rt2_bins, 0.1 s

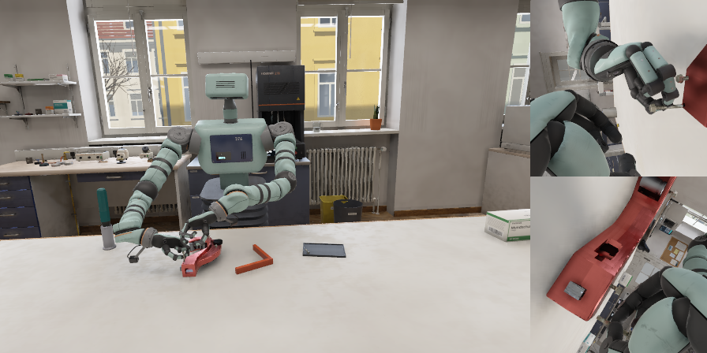R 621 -140 65, 66 65 -37, -70 71 -1, 0, tips 15 34 90, 16 45 91, 5 37 57. L 643 -115 116, 68 -27 -69, 19 96 -19, 7, tips 15 -25 91, 15 -54 92, 5 -36 62. Base. Camera 1522 67 515, -97 5 -22, 6 100 -3

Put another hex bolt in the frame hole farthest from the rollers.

0 128 128 127 128 128 128 255 128 128 128 128 128 128 128 128 128 128 128 128 128 128 128 233 128 128 128 128 128 128 128 128 128 128 128 128
